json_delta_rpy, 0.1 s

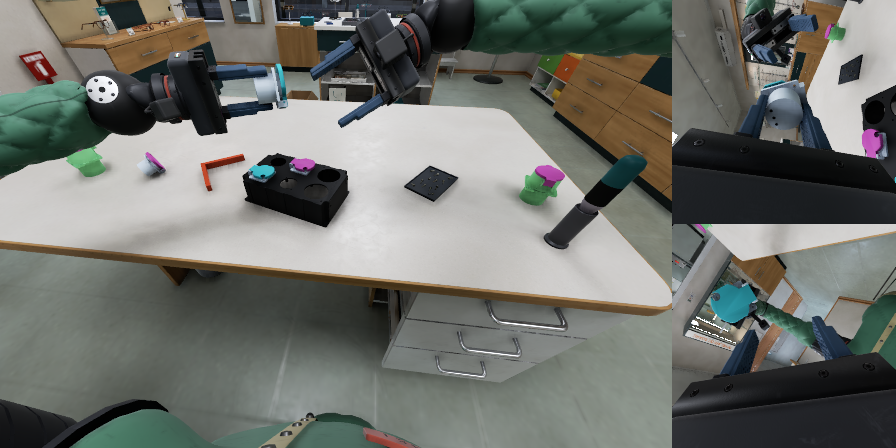R 549 66 303, -39 81 -43, -43 -58 -69, 72. L 573 187 302, 42 -91 1, 8 3 -100, 42. Base. Camera 139 12 440, 69 8 -72, 12 -99 0

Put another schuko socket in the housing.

{"right": {"position": {"x": 8.4, "y": 3.6, "z": -0.5}, "rotation": {"roll": -0.7, "pitch": 6.1, "yaw": -2.4}}, "left": {"grip": 0.29}}
